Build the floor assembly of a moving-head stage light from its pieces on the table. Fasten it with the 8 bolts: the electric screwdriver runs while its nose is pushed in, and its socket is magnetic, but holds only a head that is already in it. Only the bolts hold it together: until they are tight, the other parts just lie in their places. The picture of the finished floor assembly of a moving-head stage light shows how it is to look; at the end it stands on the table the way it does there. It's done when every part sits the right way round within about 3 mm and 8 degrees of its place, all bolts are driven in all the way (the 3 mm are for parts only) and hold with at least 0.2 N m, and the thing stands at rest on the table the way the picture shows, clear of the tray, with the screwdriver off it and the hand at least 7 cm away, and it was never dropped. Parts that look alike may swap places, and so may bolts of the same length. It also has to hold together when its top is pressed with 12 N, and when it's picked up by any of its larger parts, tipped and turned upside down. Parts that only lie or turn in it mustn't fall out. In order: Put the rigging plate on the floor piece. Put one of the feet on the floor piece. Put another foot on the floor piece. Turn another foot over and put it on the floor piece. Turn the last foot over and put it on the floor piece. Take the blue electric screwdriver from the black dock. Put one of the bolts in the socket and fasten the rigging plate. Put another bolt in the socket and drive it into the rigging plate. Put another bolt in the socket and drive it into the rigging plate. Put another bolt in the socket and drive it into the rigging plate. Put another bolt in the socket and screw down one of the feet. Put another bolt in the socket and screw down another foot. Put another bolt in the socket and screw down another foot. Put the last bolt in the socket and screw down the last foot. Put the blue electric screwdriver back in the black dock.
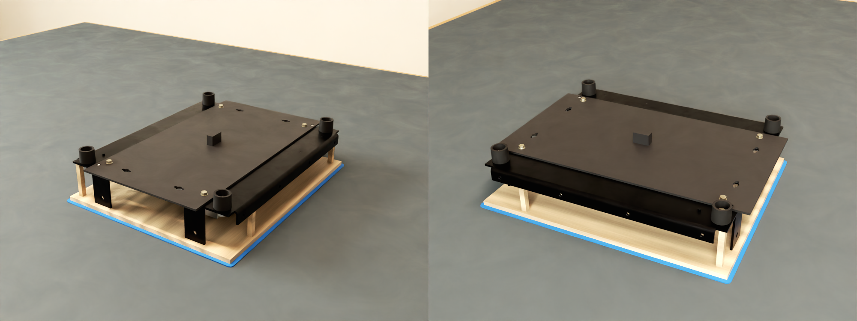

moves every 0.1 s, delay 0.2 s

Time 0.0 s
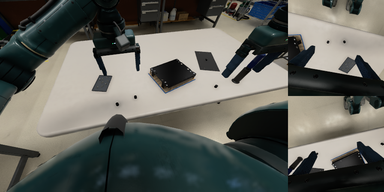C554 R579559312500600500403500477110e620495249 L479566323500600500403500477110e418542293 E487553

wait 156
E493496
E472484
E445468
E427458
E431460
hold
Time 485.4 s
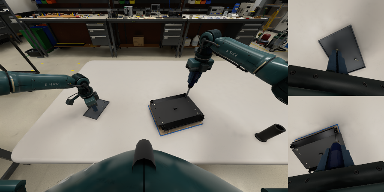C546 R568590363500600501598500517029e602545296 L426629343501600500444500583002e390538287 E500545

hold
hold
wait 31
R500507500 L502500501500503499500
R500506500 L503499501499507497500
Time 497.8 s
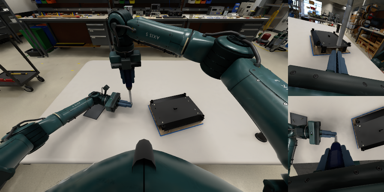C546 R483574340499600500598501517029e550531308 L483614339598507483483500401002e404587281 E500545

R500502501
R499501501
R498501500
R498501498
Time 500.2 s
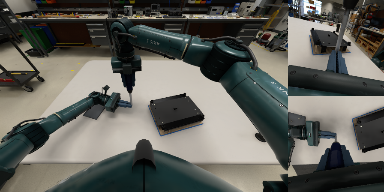C546 R483578340499600499598501518029e551534309 L483615339598508483483500401003e405587281 E500545

hold
hold
hold
hold
hold
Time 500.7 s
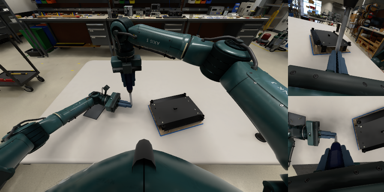C546 R483578340499600499598501518029e551534309 L483615339598508483483500401003e405587281 E500545

hold
L500500500500500500514
L500499500500500500507
R500500499 L500499500
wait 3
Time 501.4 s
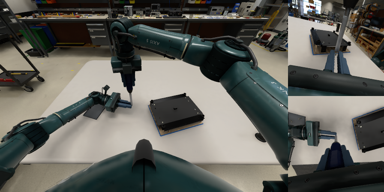C546 R484578340500600499598501518029e551534309 L483615339598508483483500401009e405587281 E500545

hold
R500499500
R500498500
R500496500
R499494499
R499491499
R500490500
R500489500
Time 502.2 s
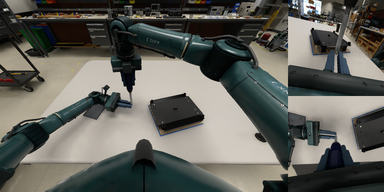C546 R483577340499600499598501518029e551533309 L483615339598508483483500401009e405587281 E500545

R500491500
R500494500
hold
hold
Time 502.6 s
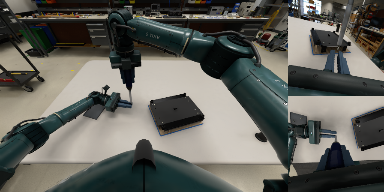C546 R483573340499600499598501518029e550531308 L483615339598508483483500401009e405587281 E500545

hold
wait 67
R501499501 L498500500
R504497501 L494499501
R510495503 L488499503502500502500
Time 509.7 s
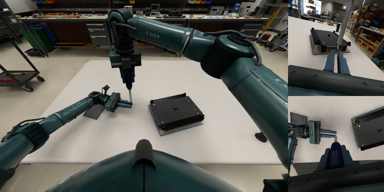C546 R483573340499600499598501518029e550531308 L483615339598508483483500401009e405587281 E500545

R517495506 L482498505507500505500
R526498510 L475499508512502511500
R533502512 L469500510518504517500
R538507514 L465502512523506521500
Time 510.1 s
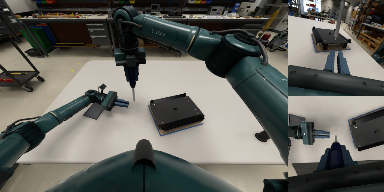C546 R489571342499600499598501518029e553530309 L477614340598514484483505402009e402585281 E500545

R539511514 L463504514526508524500
R535513513501500500500 L463507515526511526500
R530514511 L460508516525514527500
R523513507 L460509515523517528500
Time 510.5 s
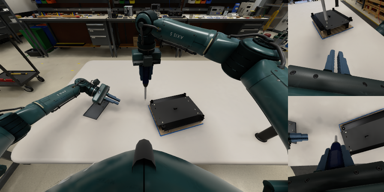C546 R505575348499600500598501518029e566532309 L462616346585550485467530410009e396575282 E500545

R515509505 L459509516521518528500
R508505503 L459509515519520528500
L457510515517521528500
L459511515514521528500
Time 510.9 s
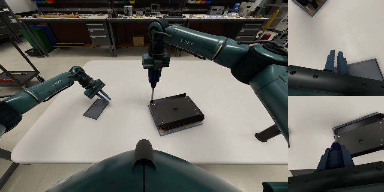C546 R513580351499600500598501518029e574536308 L444619353554583490433536435009e394565286 E500545

L460513515511521527500
L464513514508518523500
L470512511505514517500
L478511508503509511500
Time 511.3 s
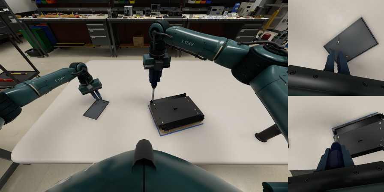C546 R514581351499600500598501518029e574536308 L427624359515599497407513465009e395560289 E500545

L486508505502504506500
L493505502
hold
L500501500500500500500
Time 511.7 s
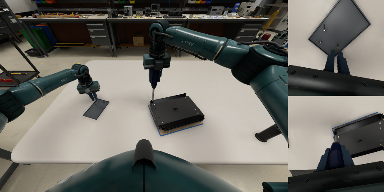C546 R514581351499600500598501518029e574536308 L418628362501600500403501476009e397559291 E500545

hold
hold
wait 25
R500501502
R499502504
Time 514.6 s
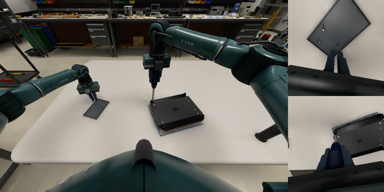C546 R514581351499600500598501518029e574536308 L418628362501600500403501476009e397559291 E500545

R499503505
R499502505
R500503503
R501503501
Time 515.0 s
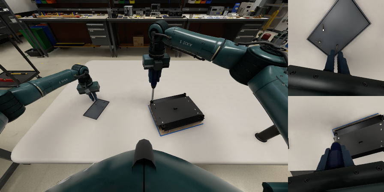C546 R513582353499600500598501518029e573536308 L418628362501600500403501476009e397559291 E500545

R501503500
R500502500
R500502500
R500502500
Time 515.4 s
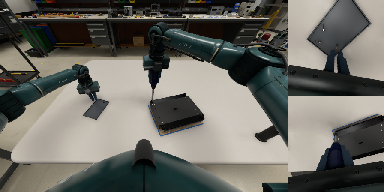C546 R513583353499600500598501518029e573537308 L418628362501600500403501476009e397559291 E500545

R500502500
R500502500
R501502500
R501502500
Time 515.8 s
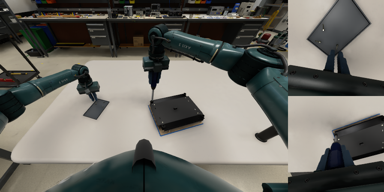C546 R513585353499600500598501518029e573538308 L418628362501600500403501476009e397559291 E500545

R500502500
R499502500
R499502500
R499501500
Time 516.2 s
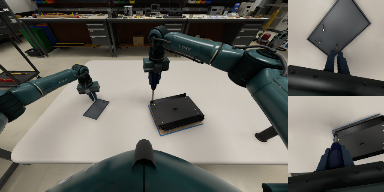C546 R513586353499600500598501518029e573538308 L418628362501600500403501476009e397559291 E500545

R500499500
hold
hold
hold
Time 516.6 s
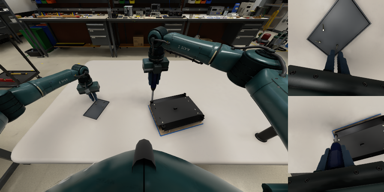C546 R513586353499600500598501518029e573539308 L418628362501600500403501476009e397559291 E500545

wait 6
R500501500
R500503499
R500505499
R500506499
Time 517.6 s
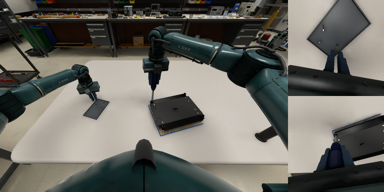C546 R513586353499600500598501518029e573539308 L418628362501600500403501476009e397559291 E500545

hold
hold
R500505499
R499505499
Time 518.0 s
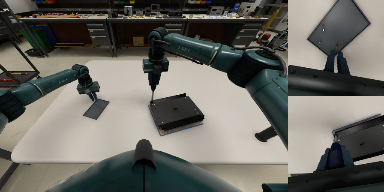C546 R513587353499600501598500518029e573539308 L418628362501600500403501476009e397559291 E500545

R499505498
hold
R501505499
hold
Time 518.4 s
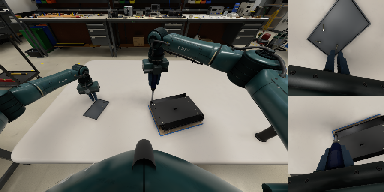C546 R513587353500600501598500518029e573539308 L418628362501600500403501476009e397559291 E500545

hold
R500505500
hold
hold
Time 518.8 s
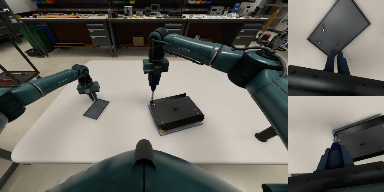C546 R513587353499600501598501518029e573539308 L418628362501600500403501476009e397559291 E500545

hold
hold
hold
hold
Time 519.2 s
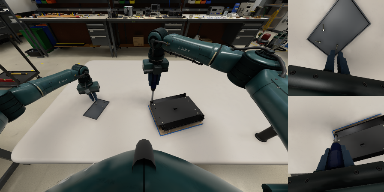C546 R513587353499600501598501518029e573539308 L418628362501600500403501476009e397559291 E500545

hold
hold
R500505499
hold
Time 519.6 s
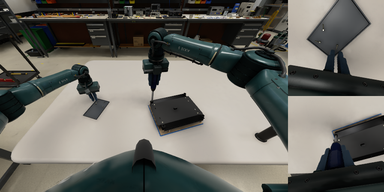C546 R513587353499600501598501518029e573539308 L418628362501600500403501476009e397559291 E500545

hold
R500506500
hold
R500507499
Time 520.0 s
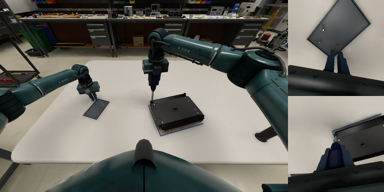C546 R513587353499600501598501518029e573539308 L418628362501600500403501476009e397559291 E500545

hold
hold
R501506500
R501507500
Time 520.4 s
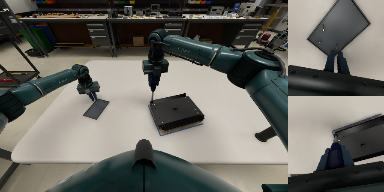C546 R513588353499600501598500518029e573540308 L418628362501600500403501476009e397559291 E500545

hold
hold
R500507500
hold
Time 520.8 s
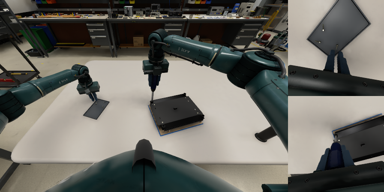C546 R513588353499600501598501518029e573540308 L418628362501600500403501476009e397559291 E500545

R500507499
hold
hold
R500507500
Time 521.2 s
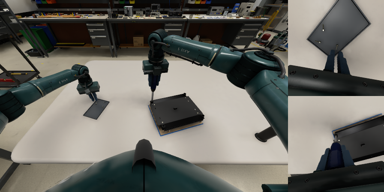C546 R513588353499600501598501518029e573540308 L418628362501600500403501476009e397559291 E500545

hold
hold
R500508499
hold
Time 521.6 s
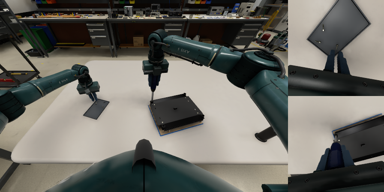C546 R513588353499600501598501518029e573540308 L418628362501600500403501476009e397559291 E500545

R501507500
R501507500
hold
hold
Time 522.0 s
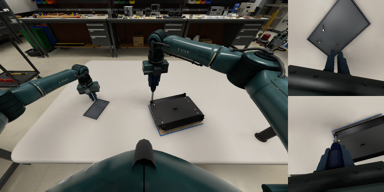C546 R513588353499600501598501518029e573540308 L418628362501600500403501476009e397559291 E500545

R500507499
hold
R500507500
hold
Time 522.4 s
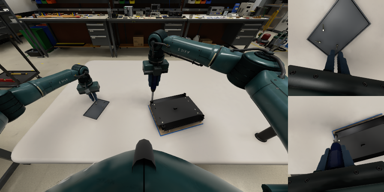C546 R513589353499600501598501518029e573540308 L418628362501600500403501476009e397559291 E500545

hold
R500507499
hold
Re500508500
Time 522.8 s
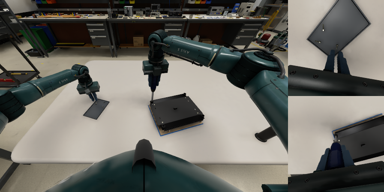C546 R513589353499600501598501518029e573540308 L418628362501600500403501476009e397559291 E500545

R501507500499501500500 Le500500500
hold
hold
hold
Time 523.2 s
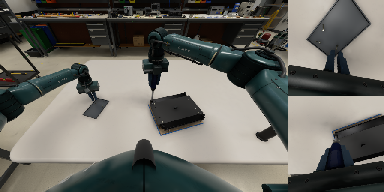C546 R513588353499600501598501518029e573540308 L418627362501600500403501476009e397559291 E500545

hold
hold
hold
hold
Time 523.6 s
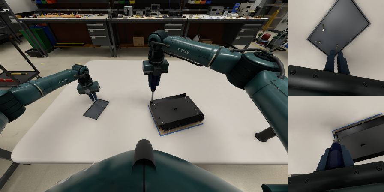C546 R513589353499600501598501518029e573540308 L418628362501600500403501476009e397559291 E500545

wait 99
L500501500500500500503
hold
L501503498
L501504496500499500500
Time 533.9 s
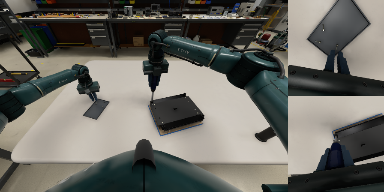C546 R513589353499600501598501517029e573540308 L418628362501600500403501476011e397559291 E500545

L501505496
L501505496
L501504496
R500508499 L501504496500499500500
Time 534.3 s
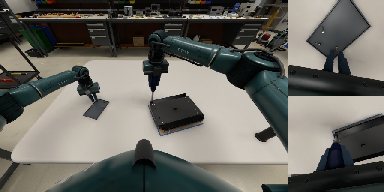C546 R513589353499600501598501517029e573540308 L419629361501600500403501476012e396560290 E500545

L501504496
L501504496
L501504497
L501505497500499500500
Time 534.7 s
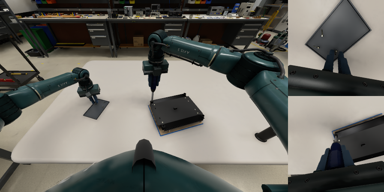C546 R513589353499600501598501517029e573540308 L419631359501600500403501475012e395561289 E500545

L500505497
L500505498
L501505499
L501505500
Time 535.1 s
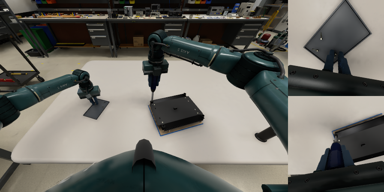C546 R513589353499600501598501517029e573540308 L419633358501600501403501474012e394561288 E500545

L500505501
L500505501
L500501501
hold
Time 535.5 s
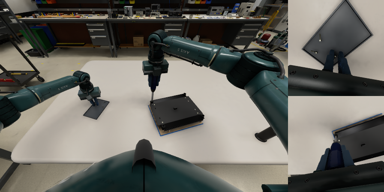C546 R513589353499600501598500517029e573540308 L419634357501600501403501474012e394562288 E500545

hold
hold
hold
hold
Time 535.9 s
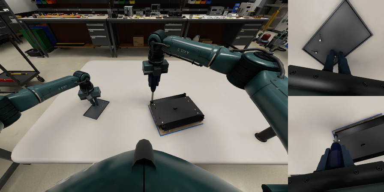C546 R513589353499600501598500517029e573540308 L419634357501600500403501474012e394562288 E500545

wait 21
L500501500500500500497
hold
hold
L500501501500500500497
hold
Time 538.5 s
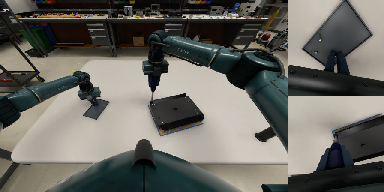C546 R513589353499600501598500517029e573540308 L419634357501600501403501474009e394562288 E500545

hold
hold
L501498500
L502494500
L503493501
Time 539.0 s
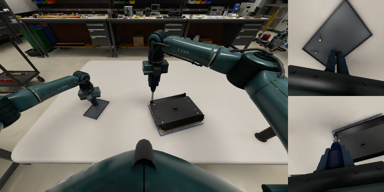C546 R513589353499600501598500517029e573540308 L419634357501600501403501474006e394562288 E500545

L504496501
L505500500
L506502500
L505504500
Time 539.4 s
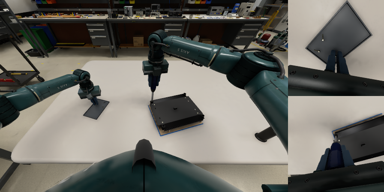C546 R513589353499600501598500517029e573540308 L421632357501600501404501474006e394561288 E500545

L503505501
L501506501
L500505500
L500503500499500500504
